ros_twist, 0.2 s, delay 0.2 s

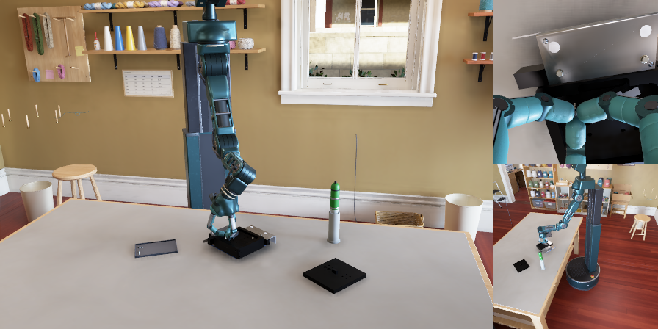R 502 -69 808, 0 0 -100, 22 98 0, 5, tips 0 -11 136, 9 5 136, -9 5 137. Base. Camera 1959 -369 1548, -92 24 -30, 26 96 -3

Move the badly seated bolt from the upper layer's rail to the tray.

twist: {linear: {x: 0.000, y: 0.000, z: 0.000}, angular: {x: 0.00, y: 0.00, z: 0.00}}
gripper: {position: 0.000}
thumb: {thumb_x: 0.000, thumb_y: 0.022, thumb_z: 0.000}
index: {index_x: -0.021, index_y: -0.010, index_z: 0.000}
middle: {middle_x: 0.022, middle_y: -0.012, middle_z: 0.000}
cmd_vel: {linear: {x: 0.000, y: 0.000}, angular: {z: 0.00}}
